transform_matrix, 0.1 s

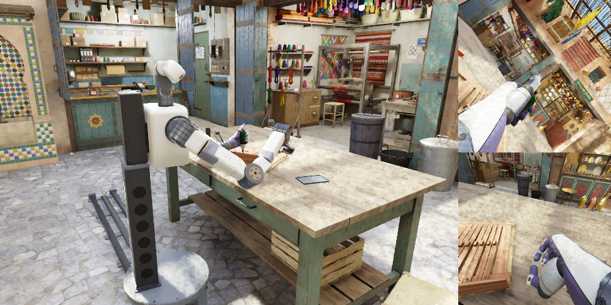R 660 -62 114, -8 49 -87, 99 17 0, 1, tips 17 35 106, 18 59 108, 6 43 74, -10 40 66, -21 39 60. L 570 114 191, 77 -59 22, -57 -81 -17, 0, tips 68 -94 79, 21 -45 88, 5 -38 81, -11 -35 76, -28 -44 78. Base. Camera -282 -1467 609, 39 88 -28, 91 -41 -1
right matrix: -0.150 0.985 -0.084 0.660 0.852 0.172 0.494 -0.062 0.501 0.002 -0.865 0.114; gripper: 0.001; thumb: 0.017 0.035 0.106; index: 0.018 0.059 0.108; middle: 0.006 0.043 0.074; ring: -0.010 0.040 0.066; little: -0.021 0.039 0.060
left matrix: -0.277 -0.568 0.775 0.570 -0.004 -0.806 -0.592 0.114 0.961 -0.168 0.221 0.191; gripper: 0.000; thumb: 0.068 -0.094 0.079; index: 0.021 -0.045 0.088; middle: 0.005 -0.038 0.081; ring: -0.011 -0.035 0.076; little: -0.028 -0.044 0.078
base: 0.000 0.000 0.000

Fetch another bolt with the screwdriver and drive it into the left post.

right matrix: -0.150 0.985 -0.084 0.660 0.852 0.172 0.494 -0.062 0.501 0.002 -0.865 0.113; index: 0.018 0.059 0.107
left matrix: -0.274 -0.569 0.775 0.570 -0.005 -0.805 -0.593 0.115 0.962 -0.166 0.218 0.188; thumb: 0.064 -0.095 0.080; index: 0.021 -0.045 0.083; middle: 0.005 -0.040 0.076; ring: -0.012 -0.036 0.072; little: -0.029 -0.045 0.077
